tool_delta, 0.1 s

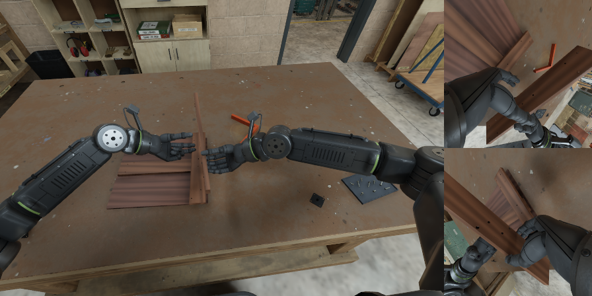R -46 438 348, -99 0 -12, -4 94 34, 44, tips 13 11 104, 18 68 105, 3 68 105, -10 68 102, -23 64 92. L -91 423 389, 99 0 14, 4 -95 -31, 75, tips 13 5 105, 20 -83 106, 5 -83 106, -8 -34 55, -18 -33 50. Base. Camera 591, 0 76 65, 100 0 0

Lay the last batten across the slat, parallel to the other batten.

R500500500500500500486t500532491i500482497m500490498r501495499l500500500 L502499523500501499501t500500500i500500500m500500500r500500500l500500500 B500500500
